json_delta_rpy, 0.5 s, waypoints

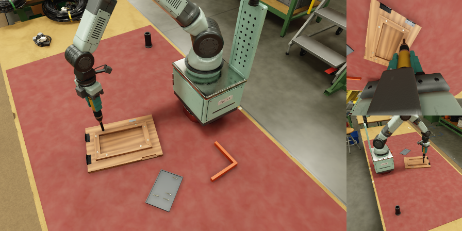R 468 -99 959, 2 0 -100, 36 -93 1, 32. Camera 552 655 1690, -33 -57 -76, -86 51 -1

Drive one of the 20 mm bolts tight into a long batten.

{"arm": {"position": {"x": -0.6, "y": 0.8, "z": -3.9}, "rotation": {"roll": 0.0, "pitch": 0.3, "yaw": 0.0}, "grip": 0.00}}
